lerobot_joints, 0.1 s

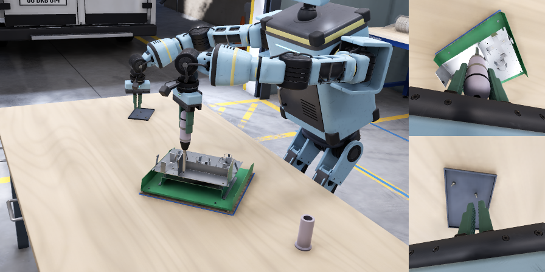R joints 99 56 -103 51 -85 68 -80, 534 -579 807, -2 -7 -100, 97 -23 0, 8. L joints 115 17 -93 53 95 -92 36, 638 164 1004, -2 -1 -100, 1 -100 1, 36. Torso joints 448. Base. Camera 1226 1378 1546, -44 -81 -39, -89 45 6
{"right_j1.pos": 98.6, "right_j2.pos": 55.5, "right_j3.pos": -102.7, "right_j4.pos": 51.3, "right_j5.pos": -84.9, "right_j6.pos": 67.6, "right_j7.pos": -80.5, "right_grip.pos": 7, "left_j1.pos": 115.5, "left_j2.pos": 17.2, "left_j3.pos": -92.6, "left_j4.pos": 53.3, "left_j5.pos": 95.1, "left_j6.pos": -91.6, "left_j7.pos": 36.4, "left_grip.pos": 33, "t1.pos": 448.0, "forward.pos": 0.0, "left.pos": 0.0, "turn_left.pos": 0.0}

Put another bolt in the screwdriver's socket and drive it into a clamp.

{"right_j1.pos": 97.1, "right_j2.pos": 54.2, "right_j3.pos": -102.6, "right_j4.pos": 49.0, "right_j5.pos": -84.5, "right_j6.pos": 66.6, "right_j7.pos": -81.4, "right_grip.pos": 16, "left_j1.pos": 115.6, "left_j2.pos": 17.3, "left_j3.pos": -92.6, "left_j4.pos": 53.5, "left_j5.pos": 95.1, "left_j6.pos": -91.7, "left_j7.pos": 36.6, "left_grip.pos": 0, "t1.pos": 448.1, "forward.pos": 0.0, "left.pos": 0.0, "turn_left.pos": 0.0}
